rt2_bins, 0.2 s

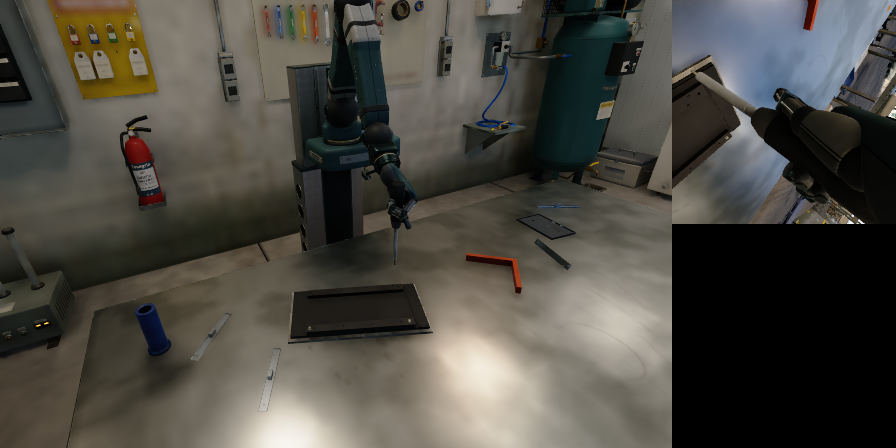R 581 -136 207, 51 -71 -49, 63 69 -36, 0, tips 67 96 77, 21 32 73, 5 33 71. Base. Camera 1212 -543 600, -81 35 -47, 42 91 -5

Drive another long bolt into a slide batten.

0 127 125 121 126 128 129 255 128 128 128 128 128 128 128 128 128 128 128 128
